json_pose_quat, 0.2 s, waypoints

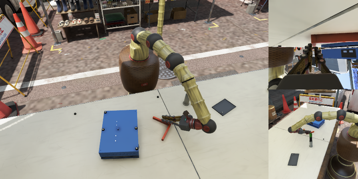R 630 28 40, -63 -66 -41, 73 -69 0, 6. Base. Camera 1221 -277 961, -70 13 -70, 22 98 -4
{"arm": {"position": [0.630, 0.028, 0.040], "rotation": [0.216, 0.772, 0.331, -0.499], "gripper": 0.006}, "base": [0.000, 0.000, 0.000]}

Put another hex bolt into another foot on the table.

{"arm": {"position": [0.627, 0.021, 0.069], "rotation": [0.212, 0.774, 0.333, -0.496]}}
